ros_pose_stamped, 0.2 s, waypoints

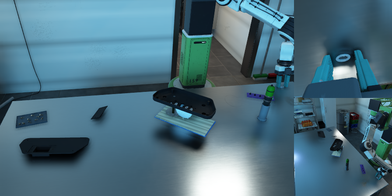R 459 389 16, 24 0 -97, -2 -100 -1, 39. Base. Camera 1737 -635 844, -83 12 -55, 14 99 0
pose: {position: {x: 0.4589, y: 0.3892, z: 0.0157}, orientation: {x: -0.992, y: 0.009, z: -0.123, w: 0.002}}
gripper: {position: 0.0392}
base: {forward: 0.0000, left: 0.0000, turn_left: 0.000}

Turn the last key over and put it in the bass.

pose: {position: {x: 0.4590, y: 0.3892, z: 0.0157}, orientation: {x: -0.992, y: 0.009, z: -0.122, w: 0.001}}
gripper: {position: 0.0425}
base: {forward: 0.0001, left: 0.0000, turn_left: 0.000}
